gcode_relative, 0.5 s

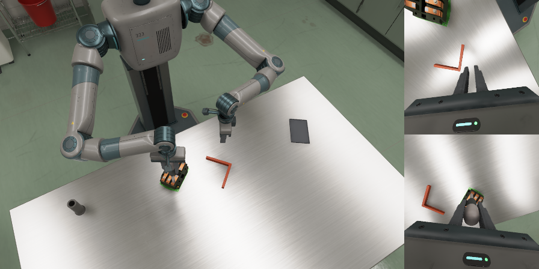R 595 -168 195, 0 0 -100, -50 -87 0, 34. L 545 117 152, 0 0 -100, -88 48 0, 17. Base. Camera 1089 -296 1293, -46 25 -85, 48 88 0

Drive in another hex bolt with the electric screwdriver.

T1 G91 G1 X0.6 Y-0.1 Z23.2 A0.0 B0.0 C0.0 S24.1
T2 G91 G1 X0.4 Y0.1 Z-0.2
